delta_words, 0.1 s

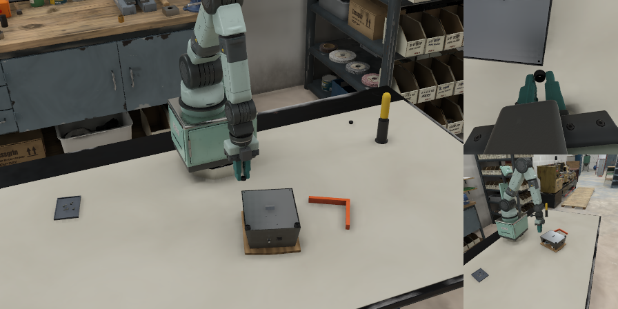R -3 1047 1513, 0 100 1, -94 0 -34, 17. Camera 1198, -2 54 84, 100 3 0

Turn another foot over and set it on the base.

R down 22 tipaway 0 close 5
